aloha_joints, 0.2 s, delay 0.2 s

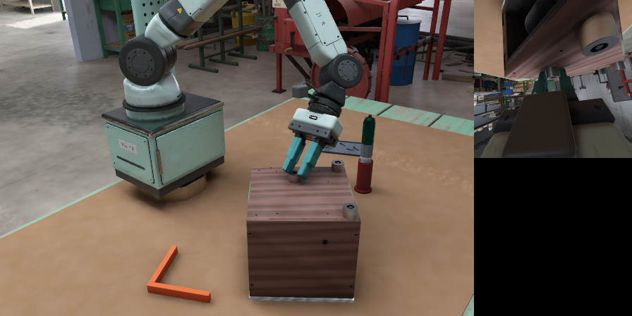R joints -32 43 -17 107 -39 54 -42, 447 -35 210, 0 -71 -71, 100 0 0, 27. Camera 890 -694 634, -61 66 -45, 75 66 -4
[-0.554, 0.759, -0.297, 1.865, -0.687, 0.940, -0.731, 0.29]

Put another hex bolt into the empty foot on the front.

[-0.556, 0.739, -0.297, 1.865, -0.686, 0.961, -0.744, 0.43]
